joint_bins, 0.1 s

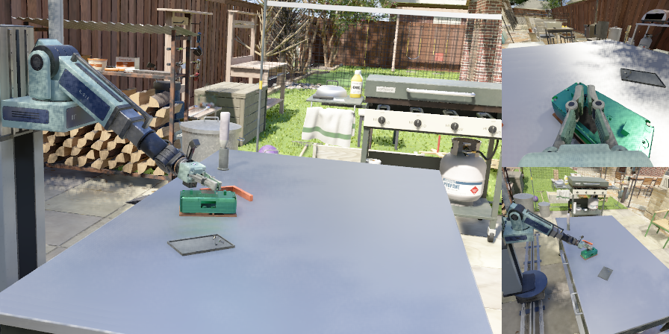R joints 11 58 39 39 -135 -30 -42, 687 -204 85, 84 -52 -16, -51 -86 7, 6. Torso joints 675. Base. Camera 1143 -1907 555, -20 95 -23, 98 21 5

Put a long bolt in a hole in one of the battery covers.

128 128 128 128 128 128 128 1 128 128 128 128
